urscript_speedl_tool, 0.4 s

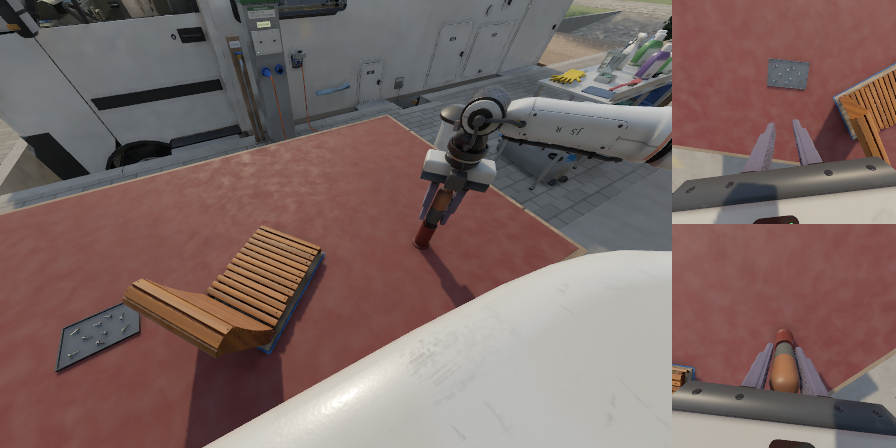R 248 427 384, 0 100 0, 94 0 -35, 40. L -469 284 45, 0 100 0, 71 0 71, 32. Base. Head -25 50. Camera 543, 0 77 64, 100 0 0

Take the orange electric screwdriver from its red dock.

speedl(in_tool([0.000, 0.001, -0.008, -0.01, 0.00, 0.00]), a=5) # right
rq_move(255) # right
speedl(in_tool([0.004, 0.000, 0.010, 0.00, 0.00, 0.00]), a=5) # left
rq_move(180) # left
set_base([0.000, 0.000, 0.000])
set_head([0.00, 0.00])
